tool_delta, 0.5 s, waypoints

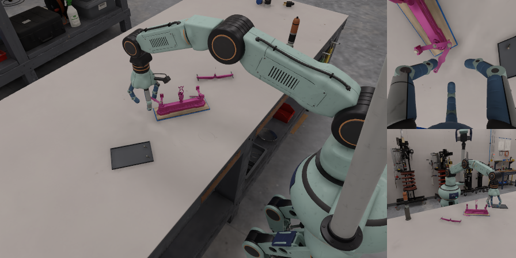R -187 749 861, 0 100 0, -65 0 -76, 60, tips 0 -39 147, 33 19 146, -33 19 146. Base. Camera 836, 0 73 69, 100 1 0

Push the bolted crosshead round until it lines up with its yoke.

R500502501500500500485t500511498i500500500m500500500 B500500500
